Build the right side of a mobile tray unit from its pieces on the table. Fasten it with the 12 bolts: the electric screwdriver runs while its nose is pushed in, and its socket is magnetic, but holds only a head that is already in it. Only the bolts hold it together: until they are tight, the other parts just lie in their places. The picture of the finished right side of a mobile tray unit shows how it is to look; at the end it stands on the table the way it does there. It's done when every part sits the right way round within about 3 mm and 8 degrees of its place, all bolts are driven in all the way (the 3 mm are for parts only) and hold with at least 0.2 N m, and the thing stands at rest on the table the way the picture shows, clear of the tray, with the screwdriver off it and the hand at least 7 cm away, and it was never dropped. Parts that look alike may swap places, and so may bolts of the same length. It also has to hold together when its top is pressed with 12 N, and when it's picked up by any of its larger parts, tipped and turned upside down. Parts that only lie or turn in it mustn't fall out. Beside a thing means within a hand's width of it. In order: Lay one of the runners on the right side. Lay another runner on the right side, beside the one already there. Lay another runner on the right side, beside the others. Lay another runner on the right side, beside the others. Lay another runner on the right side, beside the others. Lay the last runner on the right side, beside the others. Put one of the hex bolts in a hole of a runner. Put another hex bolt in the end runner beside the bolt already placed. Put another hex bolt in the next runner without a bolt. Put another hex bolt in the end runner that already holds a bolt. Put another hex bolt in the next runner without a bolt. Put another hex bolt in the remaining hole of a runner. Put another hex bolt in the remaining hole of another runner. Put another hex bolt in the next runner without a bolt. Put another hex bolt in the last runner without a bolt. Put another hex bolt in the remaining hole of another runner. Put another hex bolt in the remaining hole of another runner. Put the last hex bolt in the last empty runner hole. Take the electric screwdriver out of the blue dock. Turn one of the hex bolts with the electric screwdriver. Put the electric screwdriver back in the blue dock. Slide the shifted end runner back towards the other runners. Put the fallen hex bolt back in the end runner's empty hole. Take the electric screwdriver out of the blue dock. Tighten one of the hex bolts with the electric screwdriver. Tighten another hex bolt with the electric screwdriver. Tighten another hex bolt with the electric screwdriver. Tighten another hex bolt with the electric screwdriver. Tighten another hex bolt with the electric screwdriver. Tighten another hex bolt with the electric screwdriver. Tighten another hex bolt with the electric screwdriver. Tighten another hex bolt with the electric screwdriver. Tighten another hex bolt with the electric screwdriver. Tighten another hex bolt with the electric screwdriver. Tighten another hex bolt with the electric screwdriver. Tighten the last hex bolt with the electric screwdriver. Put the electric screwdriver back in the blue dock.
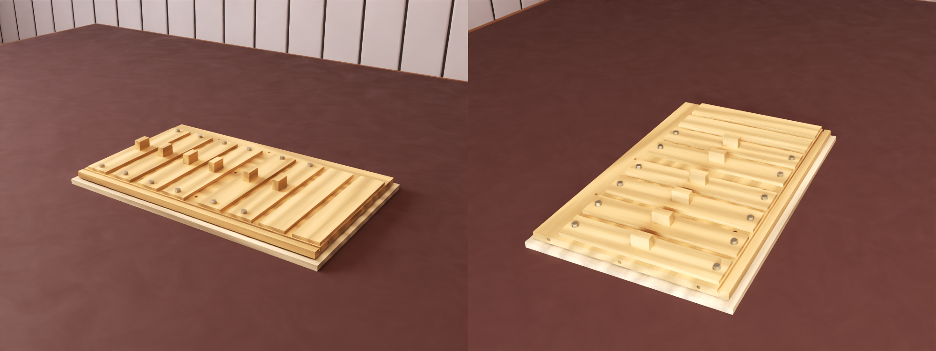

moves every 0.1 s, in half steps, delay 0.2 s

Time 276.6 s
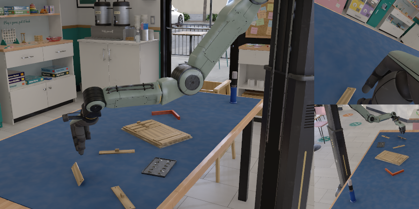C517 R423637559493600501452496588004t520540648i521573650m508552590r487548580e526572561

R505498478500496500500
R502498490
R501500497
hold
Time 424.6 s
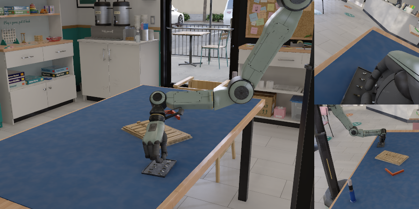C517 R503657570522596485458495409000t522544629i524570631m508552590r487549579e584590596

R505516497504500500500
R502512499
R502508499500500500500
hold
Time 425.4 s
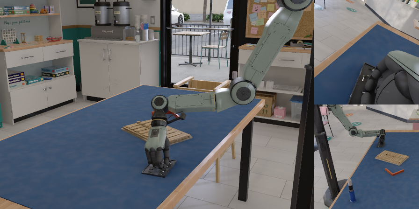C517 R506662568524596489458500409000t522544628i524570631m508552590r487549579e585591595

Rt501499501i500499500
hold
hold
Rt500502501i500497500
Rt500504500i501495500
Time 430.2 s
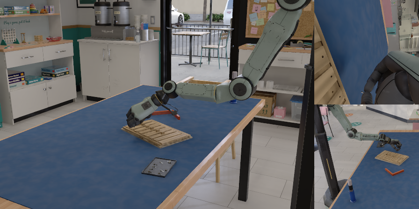C517 R469649656453574549428500431000t522546629i525565631m508552584r487549575e589591612

R474514557515508513500
R481516538511506510500
R489520523508504507500
R495520513
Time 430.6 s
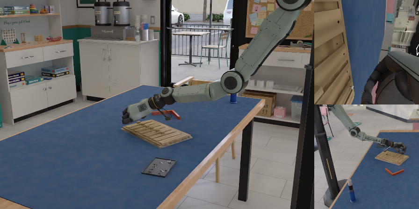C517 R461651674448559562423500436000t522546629i525565631m508552584r487549575e581585618

R498514505
R500508500
hold
R500502500
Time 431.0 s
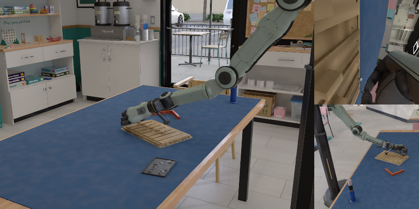C517 R460655678448555565422499437000t522546629i525565631m508552584r487549575e576581622

hold
R500500500
hold
hold
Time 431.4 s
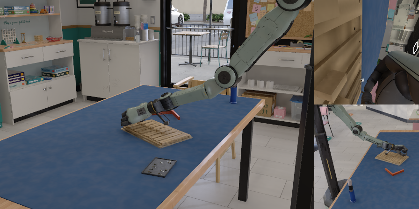C517 R460655678448555565422499437000t522546629i525565631m508552584r487549575e576581622

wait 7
R502502499
R502504499
hold
hold
hold
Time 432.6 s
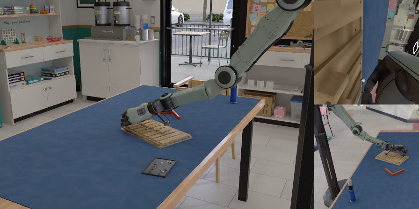C517 R460656677448555565422499437000t522546629i525565631m508552584r487549575e576581622

hold
hold
hold
hold
hold
hold
hold
R502500499
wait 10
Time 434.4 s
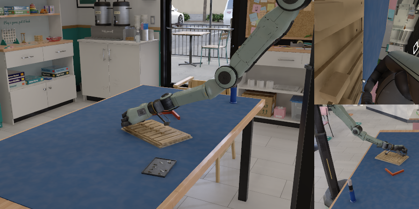C517 R460656677448555565422499437000t522546629i525565631m508552584r487549575e576581622

hold
R502502499
R502504499
R500504500
R500504500
hold
R500502500
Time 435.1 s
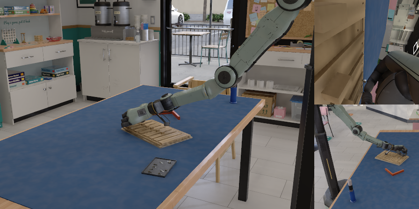C517 R460656677447555565422499437000t522546629i525565630m508552584r487549575e576581622

hold
hold
hold
R500496500
R500490500
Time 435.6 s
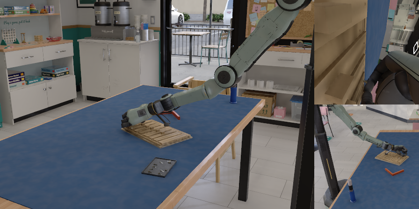C517 R460657677448555565422499437000t522546629i525565630m508552584r487549575e576581622

R500490500
R500494500
hold
hold
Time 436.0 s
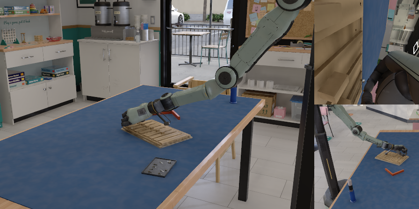C517 R460655677448555565422499437000t522546629i525565630m508552584r487549575e577581622

hold
R500498500
hold
hold
hold
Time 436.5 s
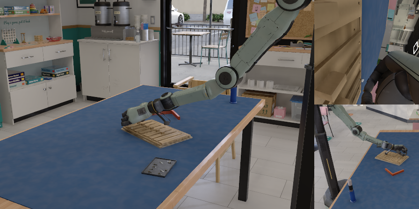C517 R460655677448555565422499437000t522546629i525565630m508552584r487549575e577582622

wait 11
R500498500
R499494498
R501490493
R504486485
R508486470
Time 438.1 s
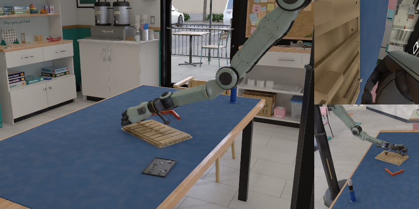C517 R460654677448555565422499437000t522546629i525565630m508552584r487549575e577582621

R511488453
R514492440
R515494433499502498500
R514498436494504496500
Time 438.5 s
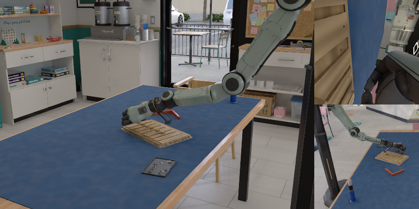C517 R462651669448556565422500437000t522546629i525565630m508552584r487549575e583587616

R510502446490506494500
R506504457486510489500
R502504468480512485500
R502504472474514483500
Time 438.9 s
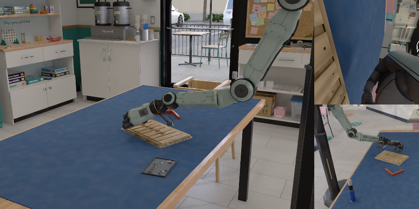C517 R464651656453561564420500441000t522546629i525565630m508552584r487549575e590592607

R501504475473516484500
R502506477473516484500
R502504477472516483500
R502504477470516483500
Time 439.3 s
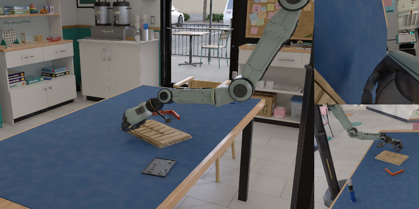C517 R465653650468577555413499450000t522546629i525565630m508552584r487549575e588591606

R502504477471516485500
R502504477472516487500
R503506479470516488500
R501506479468516489500
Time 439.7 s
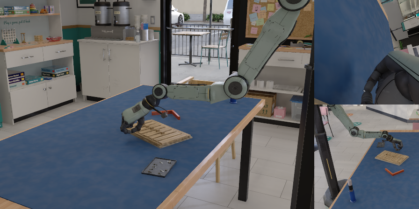C517 R467654644484591539408500462000t522546629i525565630m508552584r487549575e583589607

R503508479470514488500
R503506479469514491500
R506508480470516492500
R504506480470516492500
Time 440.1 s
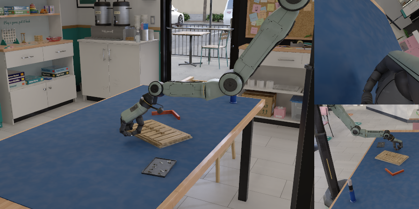C517 R467656638495598518404500473000t522546629i525565630m508552584r487549575e578586609

R504508480468516493500
R506510480468516493500
R506508480469516495500
R506508484472514498500
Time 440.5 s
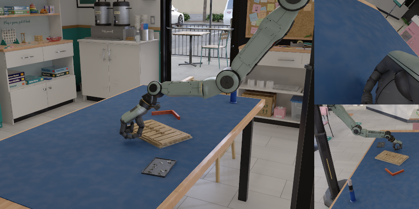C517 R468658633501600494401500486000t522546629i525565630m508552584r487549575e575583612

R505512487479510499500
R504514489486506498500
R502514495493504499500
R501512497496502502500
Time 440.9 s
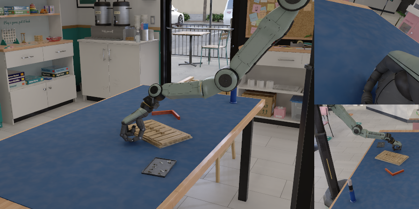C517 R469660629501597475400500495000t522546629i525565630m508552584r487549575e574582614

R501508497
R500504500500500500500i500499500
Rt500501500i500499500
Rt500499500i500501500
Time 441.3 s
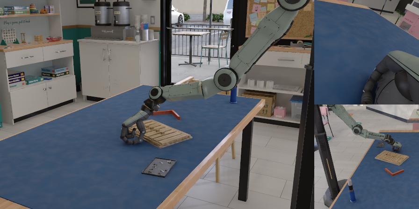C517 R469662628501596473400500496000t522546629i525565630m508552584r487549575e574582615

hold
Rt500498500i500502500
Rt500497500i499504500m500500502r500500502
Rt500498500m500500503r500500503
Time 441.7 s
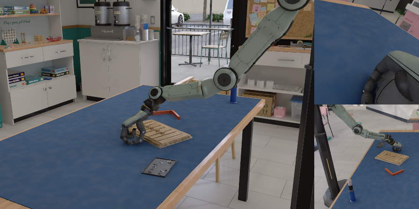C517 R469662628501596473400500496000t522545629i525565630m508552584r487549575e573581615

Rm500500504r500500504
Ri500501500
R500494500m500501502r500500502
R501488502
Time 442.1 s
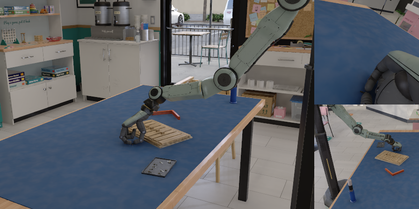C517 R469662628501596473400500496000t522543629i524569630m508552588r487549578e573582615

R499480507
R499480512
R500484513502500499500
R499490512
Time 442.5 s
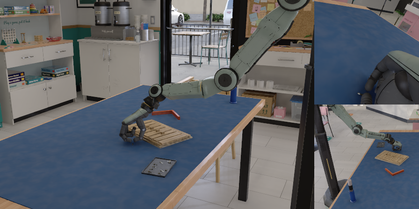C517 R469659629501596473400500496000t522543629i524569630m508553589r487549580e574582615

hold
hold
R500500500
hold
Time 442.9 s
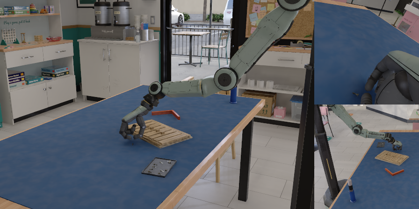C517 R469657631501596474400500496000t522543629i524569630m508553589r487549580e574582616

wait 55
R501500497
R501504493500500504500
R501510488499500507500
R502516486499498507500
R502518486501498506500
R502516490
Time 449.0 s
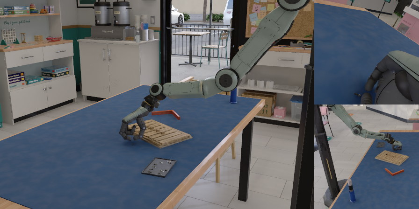C517 R469658630498596473400497496000t522543629i524569630m508553589r487549580e575583615

R500512496499500503500
R499508498
hold
hold
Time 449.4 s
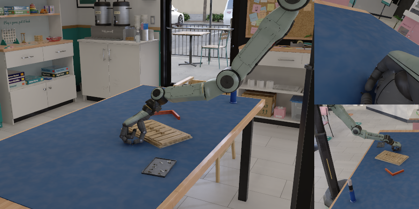C517 R469662627496596473400494495000t522543629i524569630m508553589r487549580e576583614

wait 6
Rt500503500i500497500
Rt500505500i500495500
hold
Rt500504500i501495500
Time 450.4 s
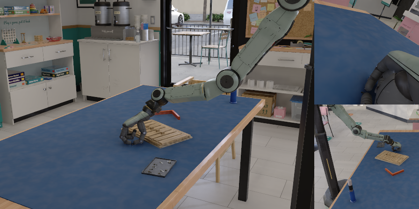C517 R469662627495596473400494495000t522544629i524569630m508553589r487549580e576583614

Rt500500499i500499499r500500499
Rm500500498r500500498
Rm500500496r500500497
Rt500501499i500498499r500500497
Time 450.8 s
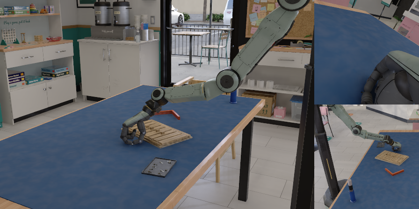C517 R469662627495596473400494495000t522546629i525566632m508553589r487549579e576583614

R500496500m500500497
R500494500r500500498
R500492500
R500492500
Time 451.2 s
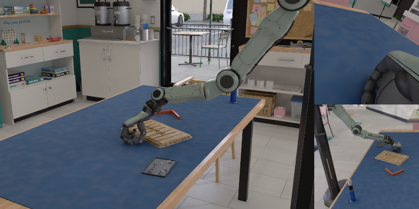C517 R469662627495596473400494495000t522546628i525566631m508553585r487549576e576583614

R500488500
R500484500
R500486500
hold
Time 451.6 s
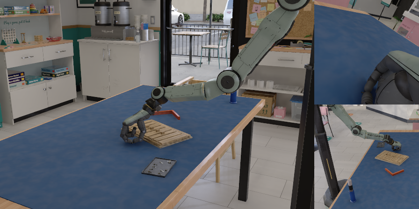C517 R469660627495596473400494495000t522546628i525566631m508553584r487549575e577584614

hold
hold
hold
hold
hold
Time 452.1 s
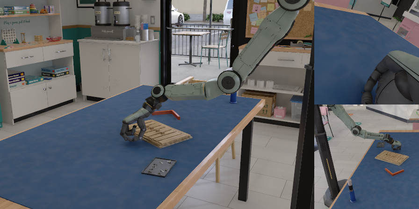C517 R469658627495596473400494495000t522546628i525566631m508553584r487549575e577584613

hold
R500498500502500499500
R500498504504498500500
R497498512510496502500
R492496521519492502500
R491492528523490502500
R490490536528488502500
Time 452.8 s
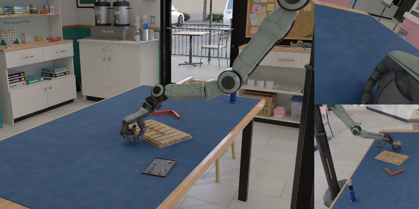C517 R469658629495597477400494494000t522546628i525566631m508553584r487549575e577584613

R490492540533486504500
R490492540534484506500
R490492540534484506500
R489490543534486506500
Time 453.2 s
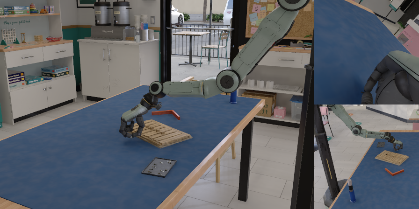C517 R467657637495600498402494483000t522546628i525566631m508553584r487549575e576583614

R491492542533486509500
R491492542533484509500
R491490542533484509500
R493492541532486511500
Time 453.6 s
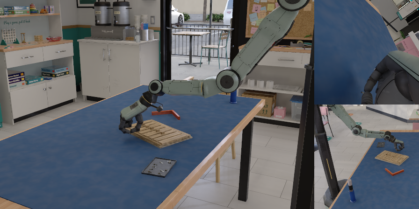C517 R465655647489597522405496470000t522546628i525566631m508553584r487549575e576584613

R496496542531486514500
R494496543531484514500
R491494542531484514500
R491496542529486515500
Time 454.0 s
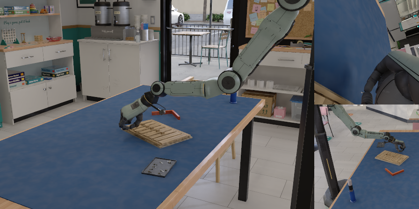C517 R463653658478587543409497458000t522546628i525566631m508553584r487549575e578585614

R493498541527486516500
R496496537525486515500
R496496533521488512500
R497500530519490511500
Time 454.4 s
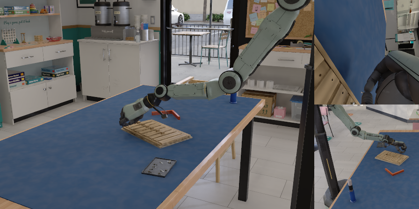C517 R461652668463573558415499447000t522546628i525566631m508553584r487549575e579585616

R499504525516492510500
R500508522513492509500
R499510516510494506500
R498512510506496504500
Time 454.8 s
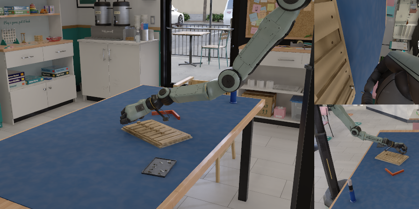C517 R460652674452560564420500440000t522546628i525566631m508553584r487549575e579584618

R500514504
R501510502
R500504500
hold
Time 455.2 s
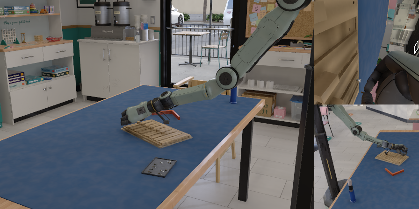C517 R460654677448555565422500438000t522546628i525566631m508553584r487549575e577582621

hold
hold
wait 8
R500502500
R500506500
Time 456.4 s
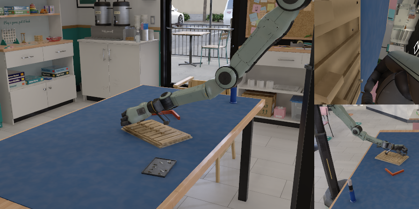C517 R460655677448555565422500438000t522546628i525566631m508553584r487549575e577581621

hold
hold
hold
hold
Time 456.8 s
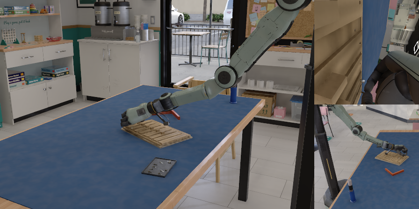C517 R460655677448555565422500438000t522546628i525566631m508553584r487549575e576581622

hold
hold
hold
hold
R500500500
hold
R501500502
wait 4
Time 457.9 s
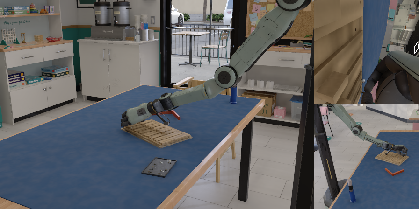C517 R460656677448555565422500438000t522546628i525566631m508553584r487549575e576581622

hold
hold
hold
hold
hold
hold
hold
hold
hold
R499500498
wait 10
R501500502500496500500
R501500502500492500500
R501500502500494500500
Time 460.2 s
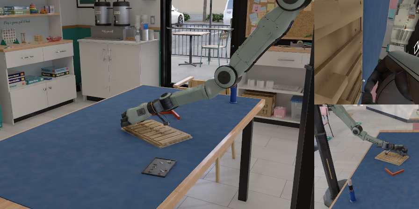C517 R460656677448555565422500438000t522546628i525566631m508553584r487549575e576581622

R500500500
R499498498
hold
hold
